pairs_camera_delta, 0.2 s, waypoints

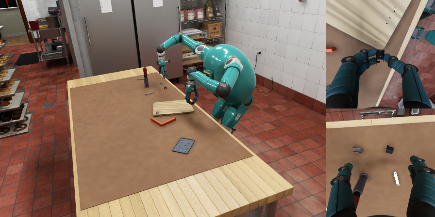R -5 -315 2364, 7 89 45, 34 40 -85, 126, tips 0 -75 146, 12 74 147, -12 74 147. L 217 -48 1894, 7 89 45, 86 -28 43, 13, tips 0 14 145, 12 -16 146, -12 -15 146. Base. Camera 1669, -7 -89 -45

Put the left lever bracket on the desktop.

R: position x=+0 y=-1 z=+0 thumb thumb_x=+0 thumb_y=+0 thumb_z=+0 index index_x=+0 index_y=+0 index_z=+0 middle middle_x=+0 middle_y=+0 middle_z=+0 | L: position x=-14 y=-19 z=+41 rotation rx=+1.5 ry=+14.4 rz=+6.8 grip=-13 thumb thumb_x=+0 thumb_y=-9 thumb_z=-3 index index_x=+0 index_y=+7 index_z=-2 middle middle_x=+0 middle_y=+8 middle_z=-3 | base forward=+0 left=+0 turn_left=+0.0
